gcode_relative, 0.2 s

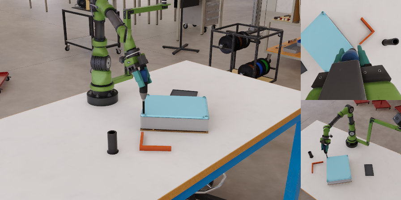R 415 -82 233, 46 8 -88, 18 -98 0, 41. Camera 1523 -1155 803, -65 65 -39, 71 71 0

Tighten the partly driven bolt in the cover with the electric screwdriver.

G91 G1 X0.0 Y0.0 Z0.0 A0.0 B0.0 C0.0 S1.4
